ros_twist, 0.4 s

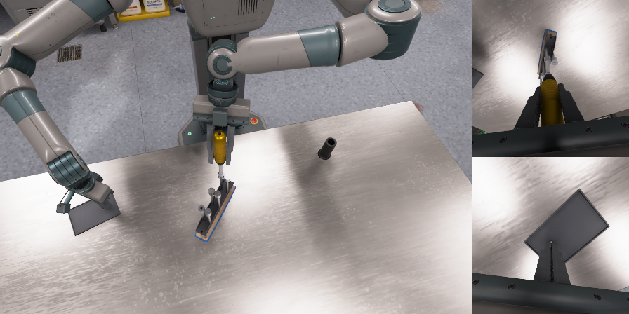R 499 -524 15, 0 0 -100, -59 -81 0, 2. L 556 -146 268, 39 -14 -91, 34 94 0, 33. Camera 922 -217 922, -48 15 -87, 25 97 3

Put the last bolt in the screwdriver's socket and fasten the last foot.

right_twist: {linear: {x: 0.000, y: 0.000, z: 0.000}, angular: {x: 0.00, y: 0.00, z: 0.00}}
right_gripper: {position: 0.000}
left_twist: {linear: {x: -0.001, y: 0.001, z: -0.004}, angular: {x: 0.00, y: 0.00, z: 0.00}}
left_gripper: {position: 0.000}
